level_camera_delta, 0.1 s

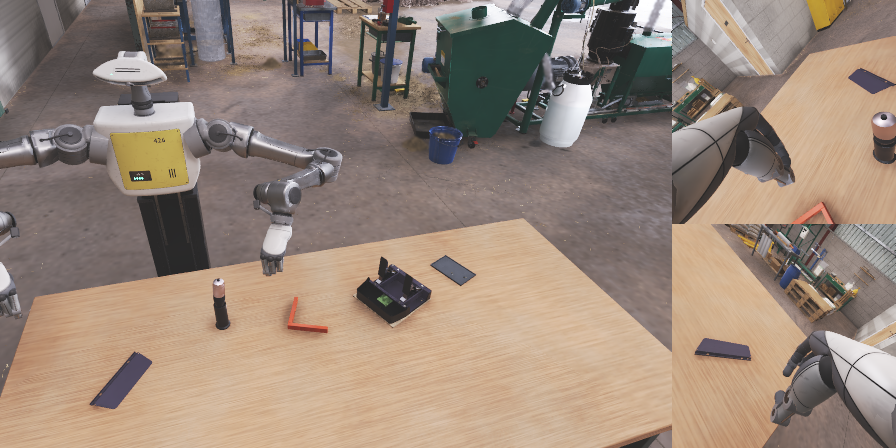R -787 871 785, 0 100 -1, 66 -1 -76, 13, tips 16 30 122, 18 71 123, 7 47 80, -11 43 71. L -156 875 963, 0 100 0, 17 0 98, 0, tips 19 -46 122, 20 -56 123, 7 -48 70, -11 -45 63. Base. Camera 1892, 2 58 81, 100 -4 0

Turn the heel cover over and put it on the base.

R496502498500500500499t500500500i500500500m500500500r500500500 L496499498500500499501t500497499i500502498m500500500r500500500 B502457501
